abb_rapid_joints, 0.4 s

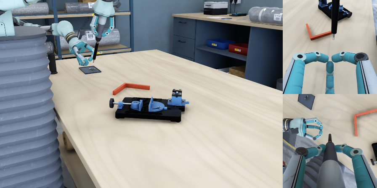R joints 101 18 -94 98 -91 80 -35, 453 54 275, -11 37 -92, -5 -93 -37, 21, tips 0 -19 145, 15 11 145, -15 8 145. L joints 25 59 -39 119 -107 57 -111, 429 164 119, 25 -75 -61, -72 -56 40, 9, tips 0 13 130, 11 -6 130, -10 -6 130. Torso joints 368. Base. Camera 49 -1140 438, 43 84 -34, 89 -46 -1
T_ROB_R: MoveAbsJ [101.3,18.3,-94.3,97.6,-91.0,79.9,-34.9], vmax, fine, tool0;
T_ROB_R: g_MoveTo 21.0;
T_ROB_R: Set_thumb [0.0,-19.4,145.5];
T_ROB_R: Set_index [15.3,11.4,145.4];
T_ROB_R: Set_middle [-15.3,7.7,145.1];
T_ROB_L: MoveAbsJ [25.1,58.5,-39.3,119.1,-107.0,57.1,-111.0], vmax, fine, tool0;
T_ROB_L: g_MoveTo 8.8;
T_ROB_L: Set_thumb [0.0,13.3,130.5];
T_ROB_L: Set_index [10.6,-5.8,130.0];
T_ROB_L: Set_middle [-10.2,-5.7,130.2];
Set_torso [367.7];
Set_base [0.0,0.0,0.0];

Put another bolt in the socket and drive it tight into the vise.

T_ROB_R: MoveAbsJ [105.7,29.6,-99.5,108.3,-94.5,84.2,-45.2], vmax, fine, tool0;
T_ROB_R: g_MoveTo 6.0;
T_ROB_R: Set_thumb [1.0,4.6,132.5];
T_ROB_R: Set_index [-13.9,-10.4,122.4];
T_ROB_R: Set_middle [13.8,-8.1,124.1];
T_ROB_L: MoveAbsJ [34.0,62.8,-42.4,115.4,-110.9,70.4,-102.5], vmax, fine, tool0;
T_ROB_L: g_MoveTo 2.4;
T_ROB_L: Set_thumb [0.0,13.1,132.8];
T_ROB_L: Set_index [11.8,-6.6,132.7];
T_ROB_L: Set_middle [-11.6,-6.7,133.0];
Set_base [0.0,-0.1,0.0];
